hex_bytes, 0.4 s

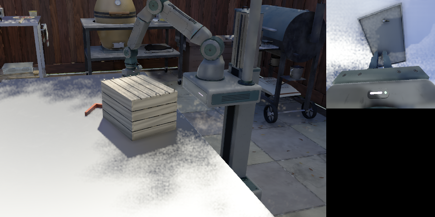R -189 647 1957, -1 100 0, -67 0 -74, 13. Base. Camera 662, 1 37 93, 100 -2 0

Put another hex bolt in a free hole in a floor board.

8067F680C7E98047E5FF8800800800
